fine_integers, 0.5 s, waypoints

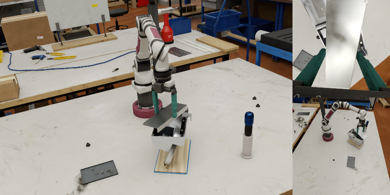R 459 -85 244, 6 -3 -100, 85 53 3, 73. Camera 1382 -471 818, -85 29 -45, 37 92 -10
45947,-8491,24355,14915,26887,16,7330

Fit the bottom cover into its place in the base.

42874,-7368,22537,10318,29490,-416,7109
